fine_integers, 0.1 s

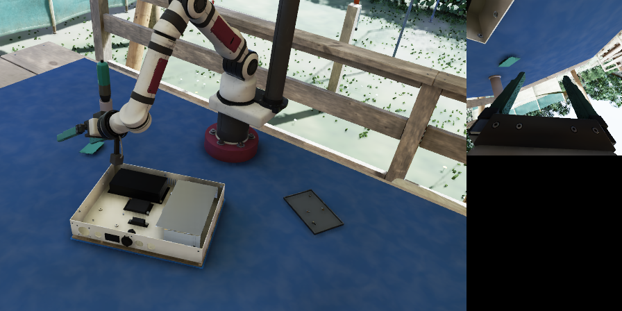R 388 -237 125, 5 -82 -58, 87 -25 42, 80. Camera 969 546 768, -71 -39 -58, -54 84 9
38785,-23679,12528,19196,11548,-5414,7974

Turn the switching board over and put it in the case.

35269,-26735,11510,17348,14257,-5970,7973
